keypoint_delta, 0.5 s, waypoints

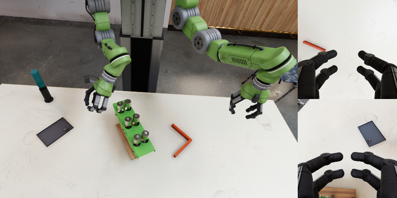R -207 629 485, -48 77 -42, -49 17 86, 13, tips 18 -15 131, 18 14 131, -18 14 130, -18 -14 130. L 426 573 463, 0 100 0, 93 0 -37, 42, tips 18 29 147, 18 -29 147, -18 -29 146, -18 29 147. Base. Camera 1591, 5 75 66, 100 -7 0

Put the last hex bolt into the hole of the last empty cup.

R313604470556550559569546574t500500500i500500500m500500500r500500500 L499500500497499502505499499t500499500i500500500m500499500r500501500 B500500500
